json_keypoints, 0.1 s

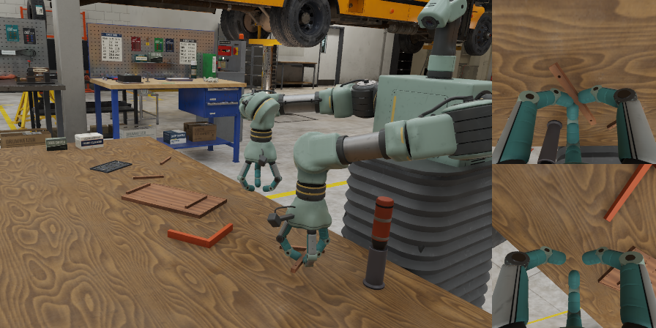R 408 -271 109, -2 -3 -100, 48 -88 2, 28, tips 0 -22 133, 19 11 133, -19 11 133. L 526 69 69, 0 -1 -100, 49 -87 0, 5, tips 0 15 132, 6 -6 131, -7 -6 130. Base. Camera 1091 658 502, -54 -80 -27, -83 55 4
{"right": {"points": [411.2, -267.2, 229.3, 396.9, -250.4, 108.9, 419.8, -292.4, 109.8], "thumb": [0.0, -22.0, 132.9], "index": [19.1, 11.2, 132.8], "middle": [-18.6, 10.9, 132.7]}, "left": {"points": [526.8, 69.3, 189.0, 532.6, 57.6, 69.0, 520.1, 79.7, 69.0], "thumb": [0.0, 14.8, 131.6], "index": [5.9, -6.0, 130.5], "middle": [-6.5, -6.1, 130.0]}, "base": [0.0, 0.0, 0.000]}

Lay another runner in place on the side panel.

{"right": {"points": [411.3, -266.4, 229.5, 396.9, -249.7, 109.1, 419.8, -291.7, 110.1], "index": [19.2, 11.2, 132.8], "middle": [-18.7, 11.1, 132.6]}, "left": {"points": [526.4, 69.7, 188.9, 531.1, 61.0, 68.9, 521.3, 78.4, 68.9], "thumb": [0.0, 7.3, 127.5], "index": [-0.2, 0.0, 125.1], "middle": [-1.1, -0.2, 125.2]}, "base": [0.0, -1.9, 0.000]}
